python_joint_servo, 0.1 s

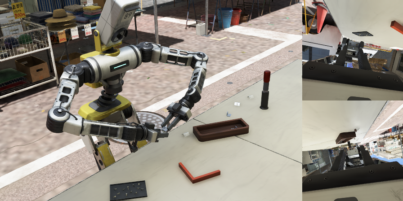R joints 72 48 -99 102 -34 30 95, 412 -21 112, 0 91 -42, -100 0 0, 42. L joints 73 48 -96 105 -41 30 104, 413 10 134, 0 -91 -42, 100 0 0, 29. Torso joints 373. Base. Camera 1399 -932 930, -68 59 -43, 68 73 -6
right.servo_j([1.261, 0.836, -1.730, 1.783, -0.601, 0.522, 1.665])
right.gripper.move(0.042)
left.servo_j([1.268, 0.829, -1.669, 1.826, -0.724, 0.526, 1.821])
left.gripper.move(0.029)
torso.move(0.373)
base.move(0.000, 0.000, 0.000)

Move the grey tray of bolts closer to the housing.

right.servo_j([1.299, 0.885, -1.749, 1.802, -0.609, 0.551, 1.690])
left.servo_j([1.301, 0.864, -1.679, 1.831, -0.737, 0.565, 1.825])
left.gripper.move(0.027)
